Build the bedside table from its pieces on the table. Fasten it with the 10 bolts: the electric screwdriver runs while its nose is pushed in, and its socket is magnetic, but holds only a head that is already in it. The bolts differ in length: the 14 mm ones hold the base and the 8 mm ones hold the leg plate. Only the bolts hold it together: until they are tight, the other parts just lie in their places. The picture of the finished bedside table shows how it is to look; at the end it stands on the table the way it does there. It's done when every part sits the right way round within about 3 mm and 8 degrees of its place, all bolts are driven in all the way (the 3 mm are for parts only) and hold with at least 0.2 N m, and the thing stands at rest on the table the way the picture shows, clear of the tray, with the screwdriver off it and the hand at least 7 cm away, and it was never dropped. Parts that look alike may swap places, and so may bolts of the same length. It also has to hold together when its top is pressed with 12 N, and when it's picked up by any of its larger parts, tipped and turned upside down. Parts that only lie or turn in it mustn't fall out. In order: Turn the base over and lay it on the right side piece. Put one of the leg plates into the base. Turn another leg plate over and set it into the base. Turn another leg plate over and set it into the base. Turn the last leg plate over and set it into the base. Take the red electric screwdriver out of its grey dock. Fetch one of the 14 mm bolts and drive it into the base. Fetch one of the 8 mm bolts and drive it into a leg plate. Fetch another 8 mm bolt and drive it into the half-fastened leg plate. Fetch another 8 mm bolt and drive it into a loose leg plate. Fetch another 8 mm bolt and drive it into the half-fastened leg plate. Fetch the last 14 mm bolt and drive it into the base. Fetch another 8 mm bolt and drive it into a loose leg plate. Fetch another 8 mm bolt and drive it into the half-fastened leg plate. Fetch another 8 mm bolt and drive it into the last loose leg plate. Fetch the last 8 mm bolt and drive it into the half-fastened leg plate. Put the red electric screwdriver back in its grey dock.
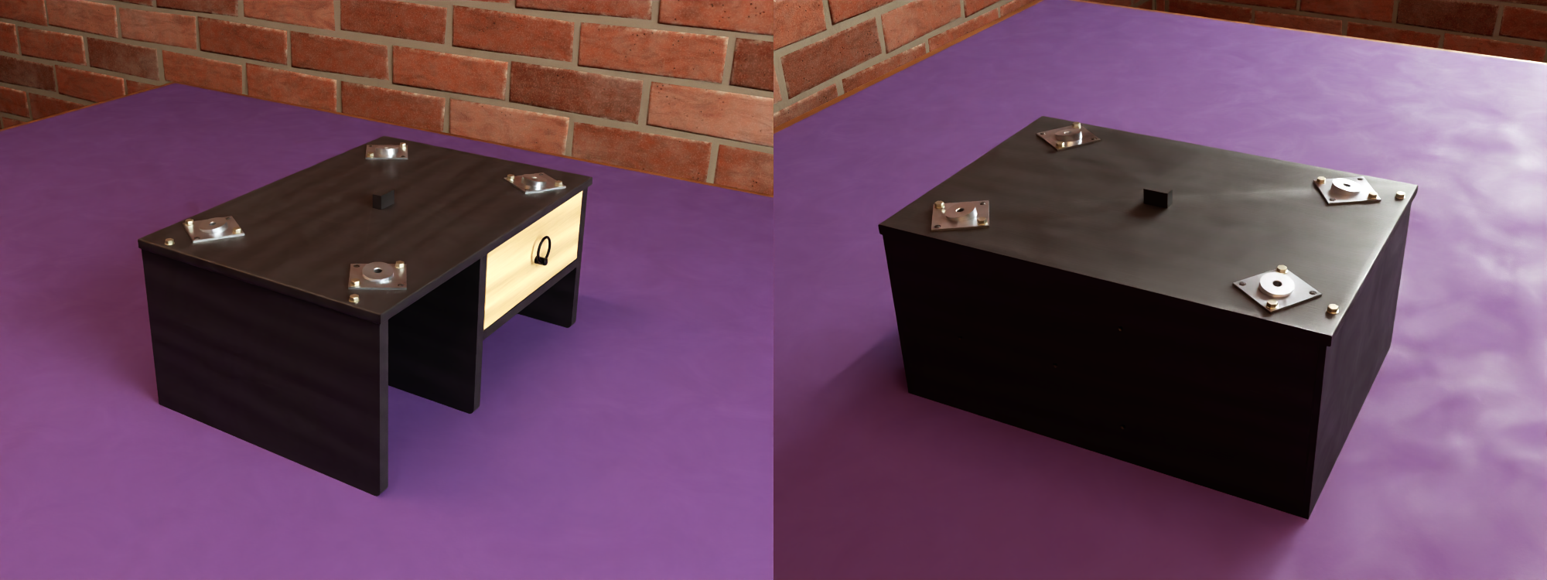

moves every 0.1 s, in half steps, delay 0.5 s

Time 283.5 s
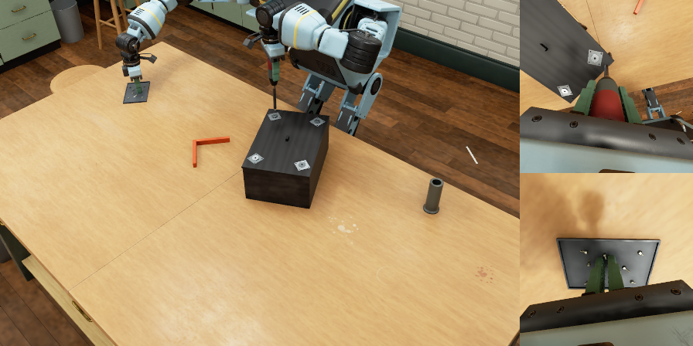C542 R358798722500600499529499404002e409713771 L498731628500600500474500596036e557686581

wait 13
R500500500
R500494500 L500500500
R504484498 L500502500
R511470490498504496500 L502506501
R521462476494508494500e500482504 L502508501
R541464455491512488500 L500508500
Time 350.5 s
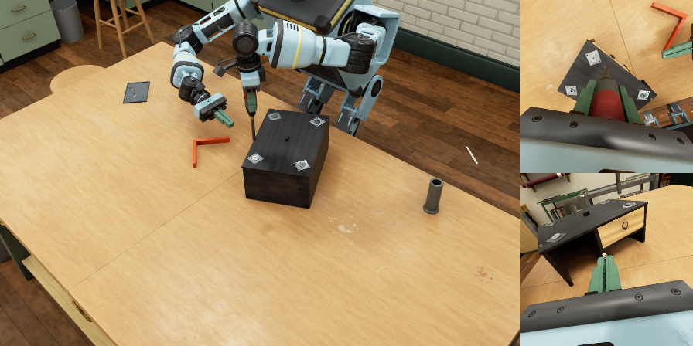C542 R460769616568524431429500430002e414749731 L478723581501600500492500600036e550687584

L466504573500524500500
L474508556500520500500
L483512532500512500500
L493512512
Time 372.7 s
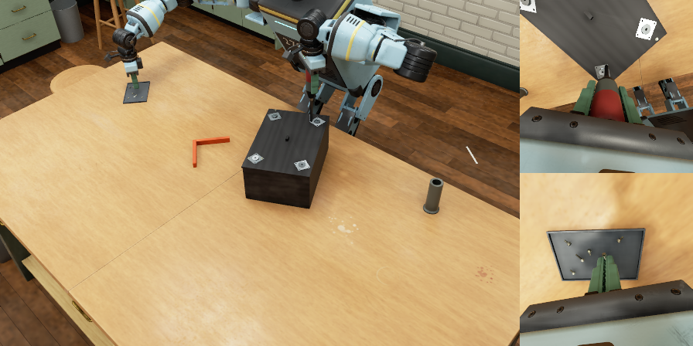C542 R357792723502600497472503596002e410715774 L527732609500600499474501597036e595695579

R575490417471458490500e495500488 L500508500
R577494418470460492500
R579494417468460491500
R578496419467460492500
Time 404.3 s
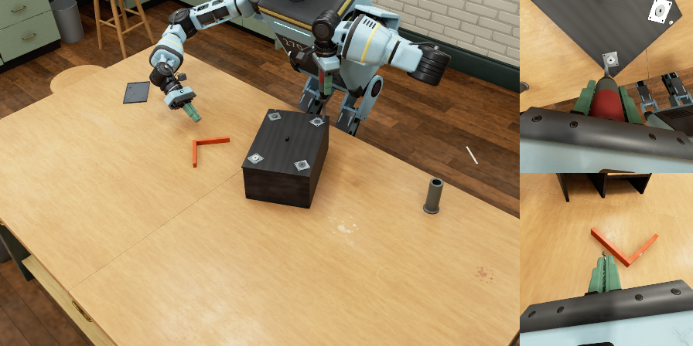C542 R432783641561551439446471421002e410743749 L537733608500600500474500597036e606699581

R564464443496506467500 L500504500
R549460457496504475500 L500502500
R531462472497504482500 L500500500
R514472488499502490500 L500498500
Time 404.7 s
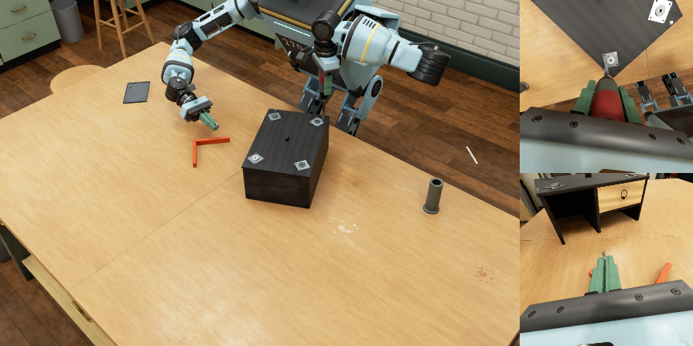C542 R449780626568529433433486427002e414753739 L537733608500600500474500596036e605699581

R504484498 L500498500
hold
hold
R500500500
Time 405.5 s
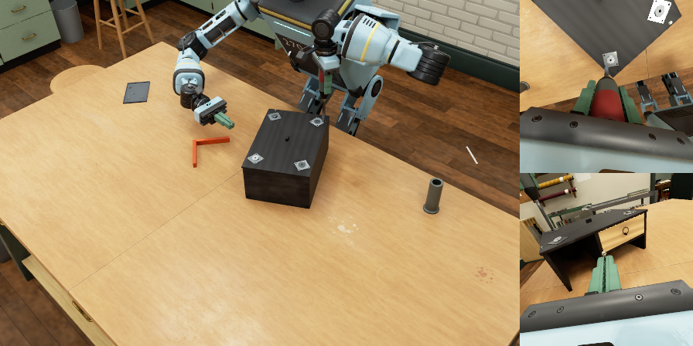C542 R460769615570513429429500430002e418756731 L537732608500600500474500597036e605699581

hold
L500496500
L500488500
L500474500
L497462501
L486462504500504500500
L470466503500508500500
L446476505500512500500
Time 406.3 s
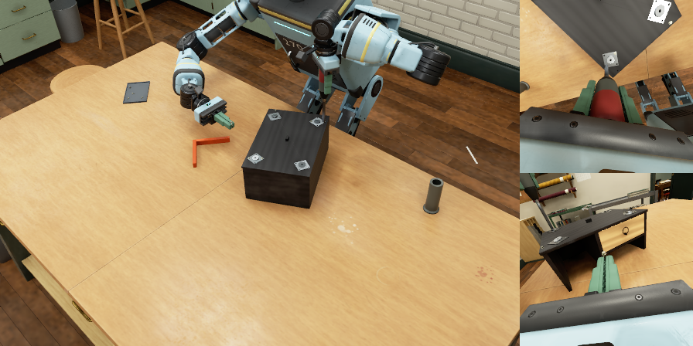C542 R460769615570513430429500430002e418756731 L537732608500600500474500597036e605699581

L424488511500516500500
L410496511500520500500e411474494
L403498510500522500500
L403498510499522502500
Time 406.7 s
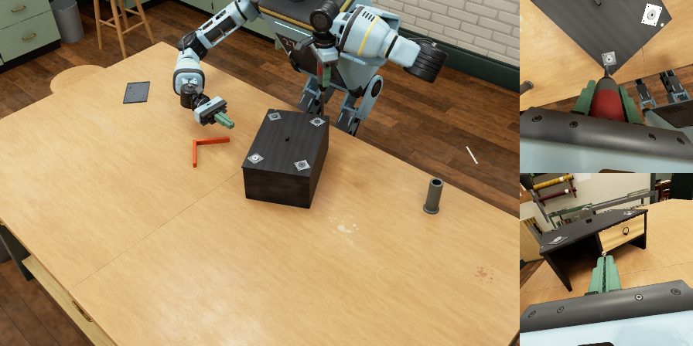C542 R460769615570513430429500430002e418756731 L534724608500600500477500597036e600695580

L403498510499522502500
L402498509499522502500
L399500510499524502500
L399498510499524502500e411490524
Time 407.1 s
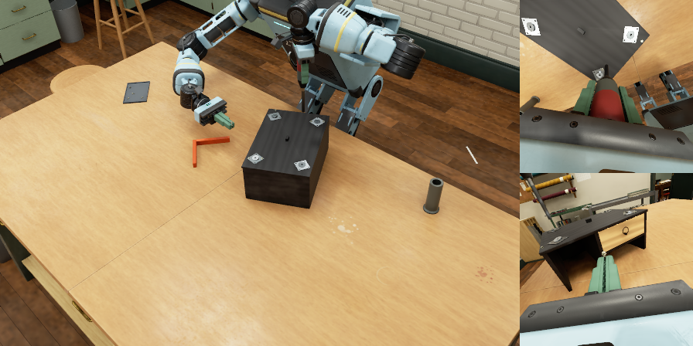C542 R460769615570513430429500430002e418757731 L515723610501600500491500600036e581690578

L401496511500522500500
L402494512499522502500
L402496512501522503500
L415500510501520503500
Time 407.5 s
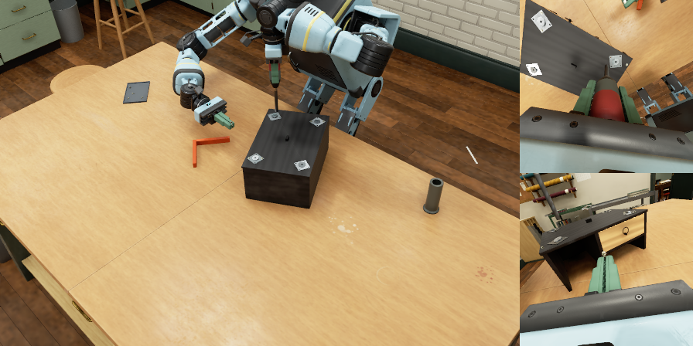C542 R460769615570513430429500430002e418757731 L493723612500600499509501600036e560688581

L432506509499516502500
L456510504499510502500
L477512500499506502500
L491510499
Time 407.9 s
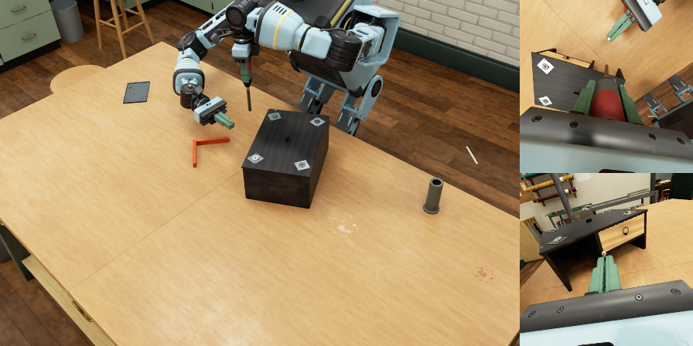C542 R460769615570513430429500430002e418756731 L471722615501600500526500597036e540687589

L500506500
hold
hold
hold
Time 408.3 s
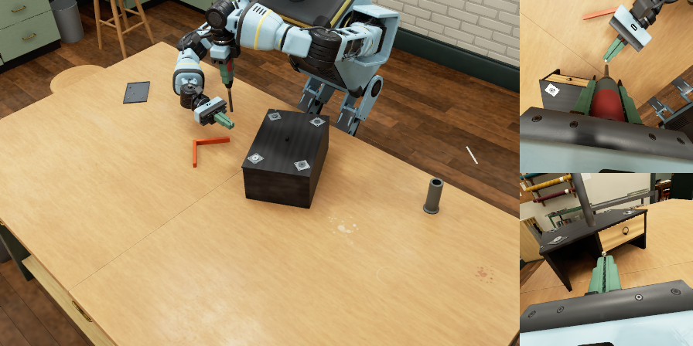C542 R460769615570513430429500430002e418756731 L461725616500600499534501594036e531689593

hold
L500498500
hold
hold
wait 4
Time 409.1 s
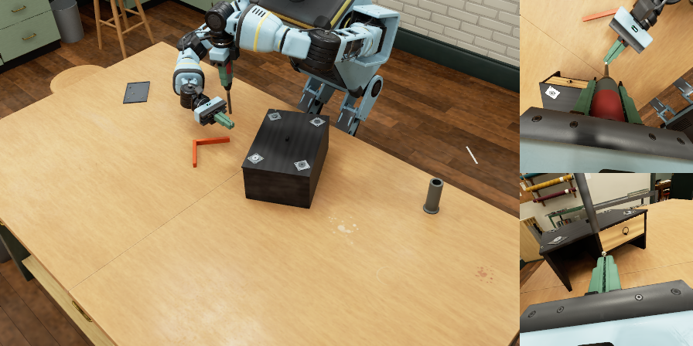C542 R460769615570513430429500430002e418756731 L460726616500600499534501594036e531689593

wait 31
L500500500
L500506500
L501514498
L501522498
L501528498
L501526498
L500518500
R500498500 L500508500
L500504500500496500500
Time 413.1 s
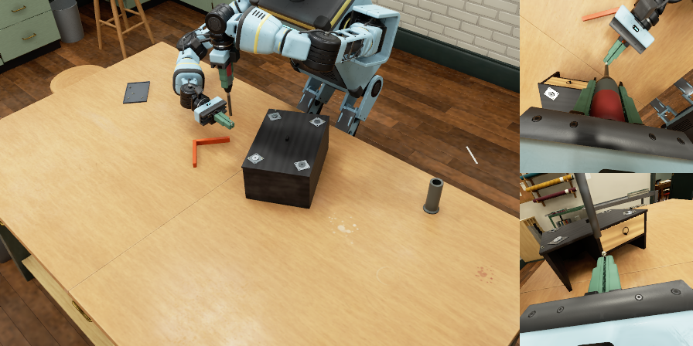C542 R460769615570513430429500430002e418756731 L461729616500600499534501594036e532691592

L500502500500482500500
L500500500500466500500
L499500502500448500500e502488504
L499500502500436500500
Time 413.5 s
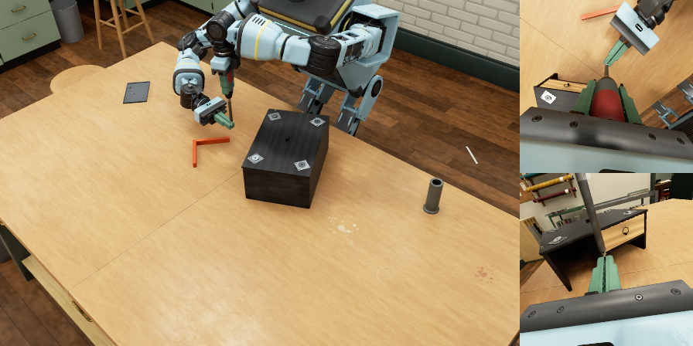C542 R460769615570513430429500430002e418756731 L461733616500600499534501594036e532693591

L499498502500430500500
L500496500500430500500
L500498500500430500500
L500498500500430500500
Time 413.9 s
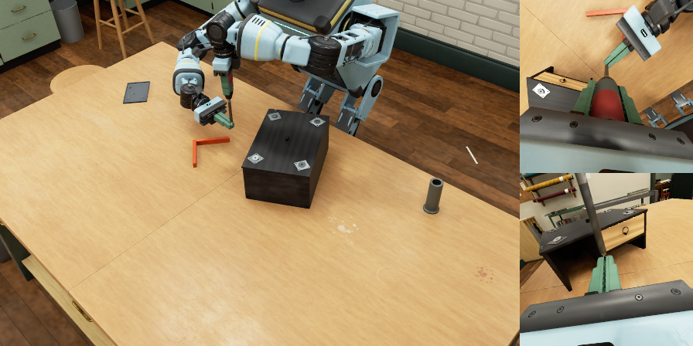C542 R460769615570513430429500430002e418756731 L460734616500600500510500600036e532692592

L499500502500430500500
L499500502498430499500
L499498502498430499500
L500498500500430500500e502484504
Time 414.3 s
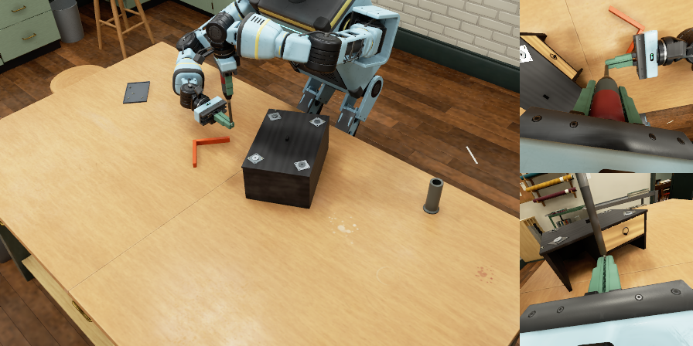C542 R460769615570513430429500430001e417757731 L460734616500600500458500591036e532690592

L500498500500430500500
L500498500500430500500
L500502500498434499500
L500500500498442499500
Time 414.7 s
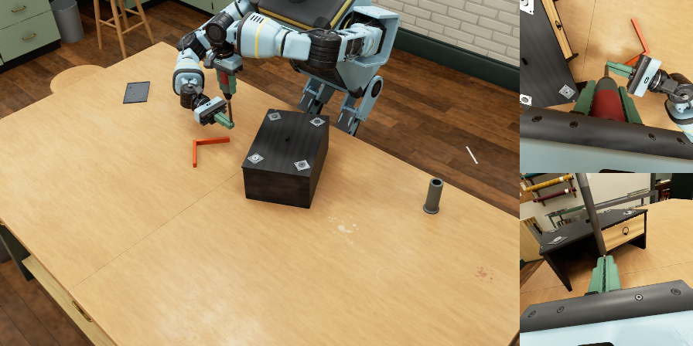C542 R460769615570513430429500430002e417757731 L460734616500600499417501556036e532689593

L500500500500456500500
L500500500500470500500
hold
L500500500498496499500
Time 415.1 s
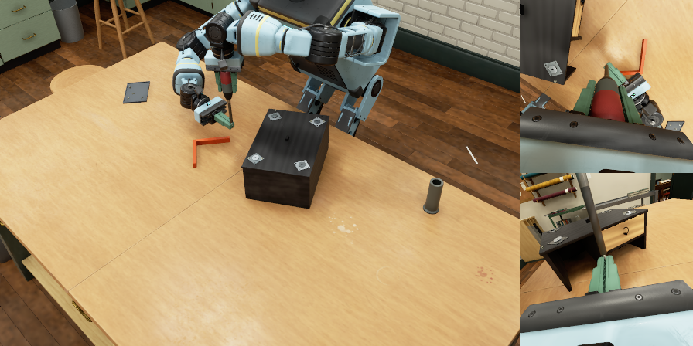C542 R460769615570513430429500430001e418756731 L460734617500600499400500507036e533686594

hold
L501500498500500500500
hold
hold
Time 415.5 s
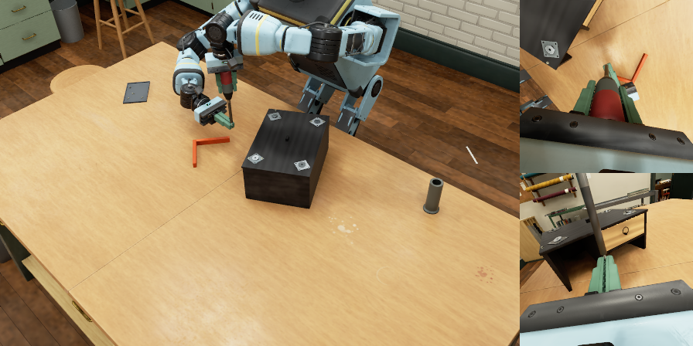C542 R460769615570513430429500430002e418756731 L460734617500600500401500483036e533685594

hold
hold
hold
hold
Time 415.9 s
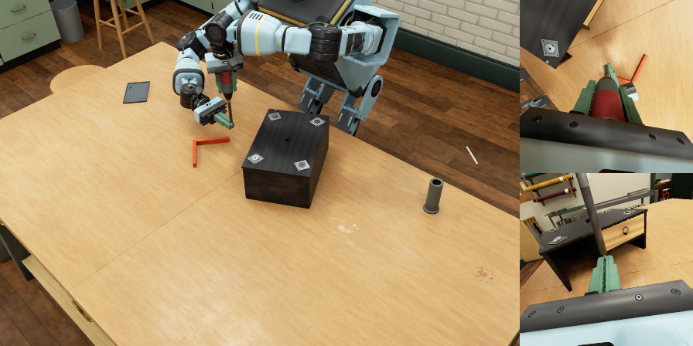C542 R460769615570513430429500430002e418756731 L460734616500600500401500483036e533685594

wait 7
R499498502498500499514
R499500502
R500500500500500500500
L499498502
hold
R497500505 L500494500
R491500511500500500493 L502486501
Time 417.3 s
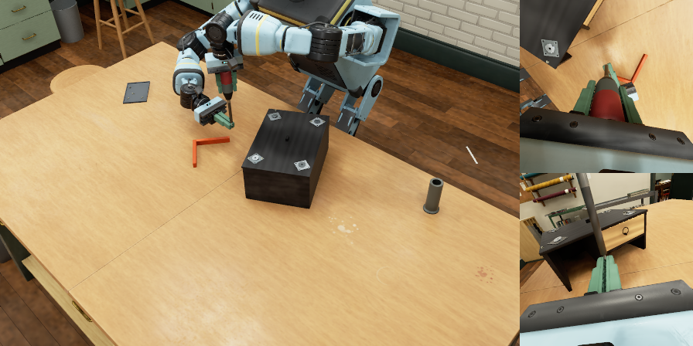C542 R460769615570512429429499430016e418757731 L460735616500600500401500483036e533685594

R481498521505500499500 L501474503
R468498534514502496500 L500460504
R452500550526506495500 L508456502500504500500
R437502563540508491500 L519458500500510500500
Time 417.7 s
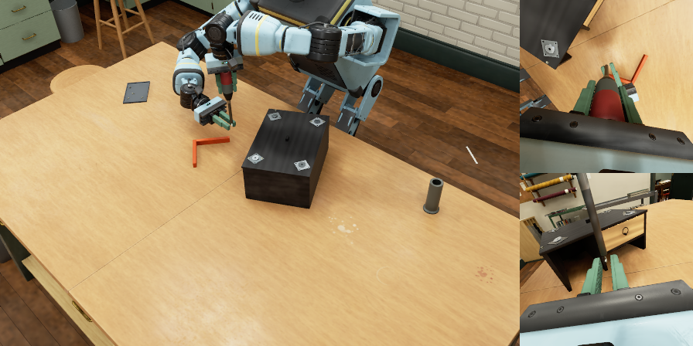C542 R460769616570513430429500430016e418756731 L460734616500600499401500483036e533685594

R428506571551512488500e465424558 L542468499500522500500
R423508575557516487500 L570480500500538500500e559488472
R423506575557518487500 L589490499500550500500
R423504575556520489500 L599492498500556500500
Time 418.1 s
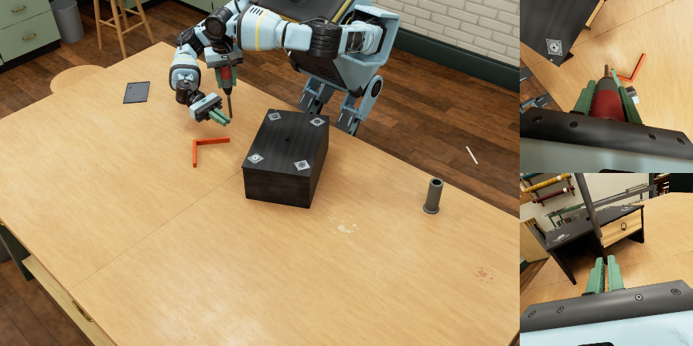C542 R453769623569519430428509432007e414751739 L460727617500600499401500484036e534682595

R424506573554524490500 L603496498501558498500
R422508572554526490500e496442537 L605500499501558498500
R422508572553528492500 L604502501501558498500
R423506575552532494500 L604502501500560500500
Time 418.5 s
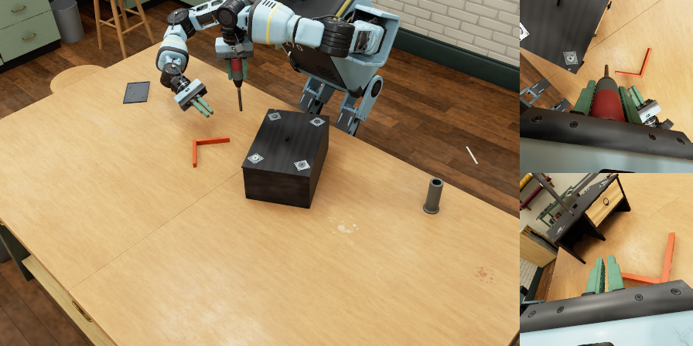C542 R436770639563540434423541451007e408736751 L474723617500600499401500510036e545680590

R423508580551534496500 L607502500500560500500
R419506578549536496500 L608500499501558498500
R419508578548540498500 L605500499499558497500
R419510578546542501500e504472521 L601498502499558497500
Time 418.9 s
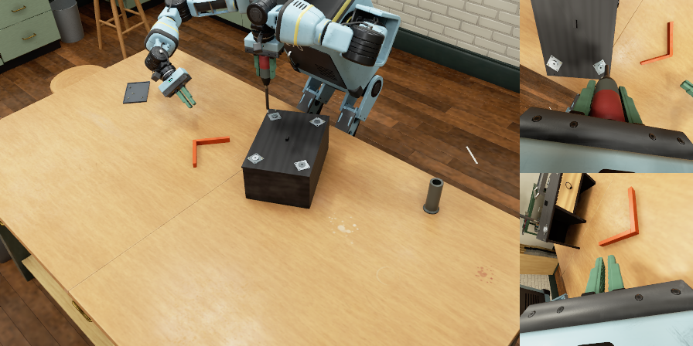C542 R419772656555561443421560488007e407723761 L497723617500600499415500552036e564683582

R421512579543542502500 L587504503501550498500e581524504
R422512577542544504500 L569512501501538498500
R421514574540546507500 L543516502500524500500
R421518574537546508500 L519520500500512500500
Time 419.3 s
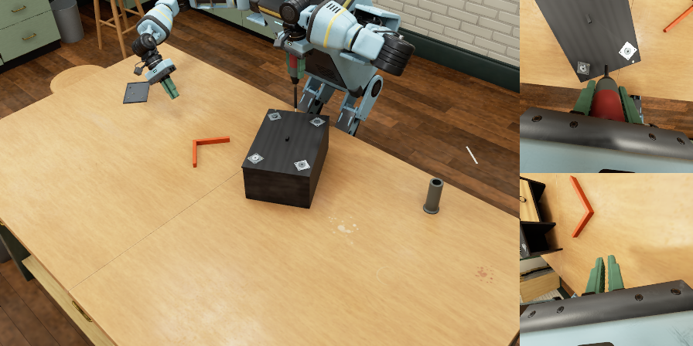C542 R401773673542579456426559533007e408717768 L520723616499600499446500584036e584690578

R421520574536548510500 L505516499
R423524575534550513500 L500508500501500498500
R424528573530550516500 L500502500
R425534572528548516500e498498492 L500500500
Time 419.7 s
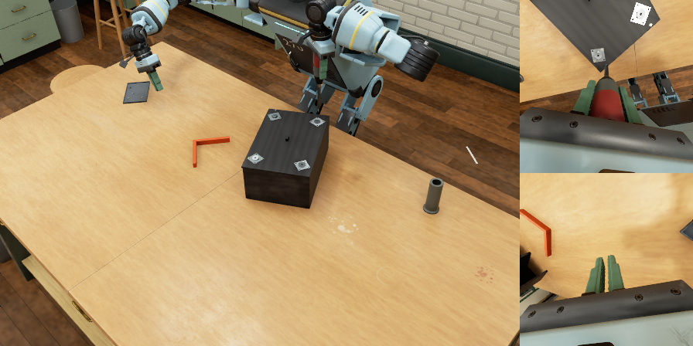C542 R384776690527592471443540572007e409713771 L536726617500600499473501596036e598695579

R437538560524542514500 Le502498501
R452540541518532513500e495504485
R472536528511520509500
R486514508503508507500
